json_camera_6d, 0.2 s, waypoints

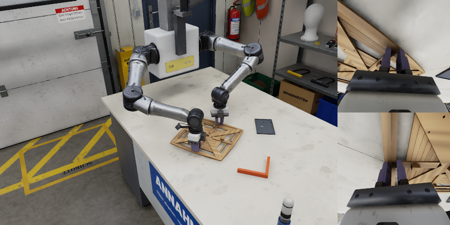R 137 175 1403, 6 86 51, 38 -49 78, 17. L 288 54 1590, 6 86 51, 100 -5 -5, 17. Base. Camera 896, -6 -86 -51
{"right": {"position": [0.137, 0.175, 1.403], "rotation": [-0.923, -0.143, 0.359, 0.380, -0.491, 0.784], "gripper": 0.017}, "left": {"position": [0.288, 0.054, 1.590], "rotation": [0.017, -0.511, 0.859, 0.998, -0.045, -0.047], "gripper": 0.017}, "base": [0.000, 0.000, 0.000]}

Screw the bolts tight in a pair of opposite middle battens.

{"right": {"position": [0.137, 0.174, 1.401], "rotation": [-0.922, -0.145, 0.360, 0.382, -0.490, 0.783], "gripper": 0.017}, "left": {"position": [0.287, 0.055, 1.590], "rotation": [-0.782, -0.275, 0.559, 0.620, -0.431, 0.655], "gripper": 0.017}, "base": [0.000, 0.000, 0.000]}
